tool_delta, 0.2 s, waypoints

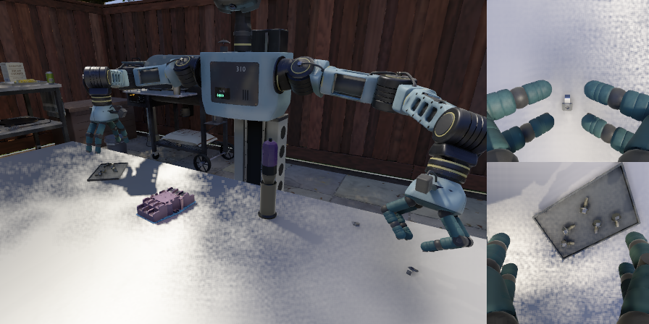R -462 284 954, 0 100 0, -34 0 -94, 112, tips 19 -66 131, 19 66 131, -19 66 131, -19 -66 131. L 301 317 425, -33 91 -24, -59 0 81, 26, tips 19 21 109, 19 -21 109, -19 -21 109, -19 21 109. Base. Camera 375, 0 34 94, 100 -1 0

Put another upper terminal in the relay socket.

R500500500t500500500i500500500m500500500r500500500 L491500520500500500499t500500500i500500500m500500500r500500500 B500500500
